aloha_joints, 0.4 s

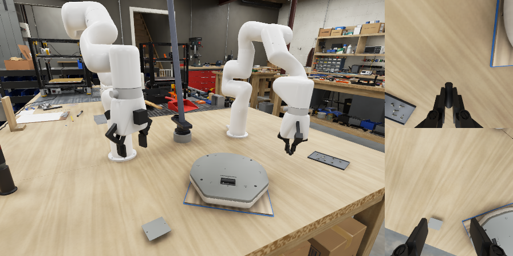R joints 19 -26 -18 147 -9 58 158, 391 -330 191, 0 0 -100, -50 87 0, 72. L joints 70 -4 -67 145 -6 37 -32, 446 305 88, 0 0 -100, -66 -75 0, 12. Camera 978 -419 456, -84 41 -34, 43 90 2
[1.223, -0.075, -1.165, 2.526, -0.112, 0.650, -0.565, 0.13, 0.338, -0.455, -0.318, 2.566, -0.162, 1.019, 2.756, 0.81]

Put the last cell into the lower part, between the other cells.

[1.318, 0.048, -1.076, 2.462, 0.065, 0.656, -0.824, 0.00, 0.338, -0.455, -0.318, 2.566, -0.162, 1.019, 2.756, 0.81]
